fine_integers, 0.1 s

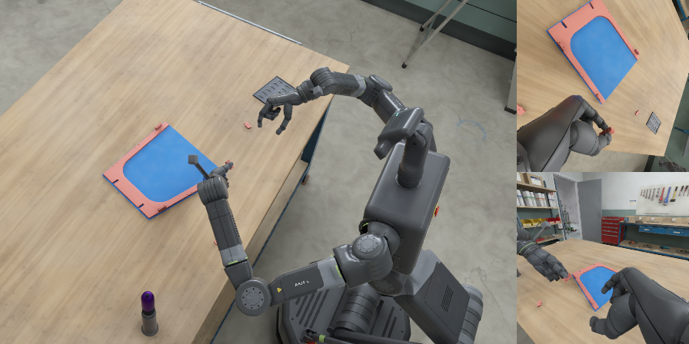R 498 -95 227, 0 63 -77, 96 21 17, 29, tips 15 16 124, 15 78 126, 6 43 74, -10 41 66, -21 39 59. L 553 81 182, -15 -96 -22, -52 -11 84, 0, tips 15 -37 124, 16 -54 126, 6 -45 63, -10 -43 56, -22 -42 51. Base. Camera 157 1080 1631, 17 -57 -80, -89 -43 12
49834,-9484,22709,-15864,-20966,-7502,2908,1498,1617,12412,1475,7752,12565,589,4297,7427,-973,4054,6575,-2132,3934,5926,55348,8051,18244,16997,-5993,2626,0,1512,-3674,12403,1617,-5431,12600,622,-4472,6292,-983,-4299,5587,-2169,-4173,5102,0,0,0

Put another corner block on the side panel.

48326,-14886,21702,-15987,-21670,-6137,2884,1504,1620,12413,1471,7733,12563,583,4317,7370,-979,4030,6573,-2114,3930,5846,57040,8874,16253,17670,-8938,2444,0,1629,-4752,12053,1832,-4251,12164,619,-4450,6298,-994,-4324,5569,-2100,-4147,5118,2,-15,0
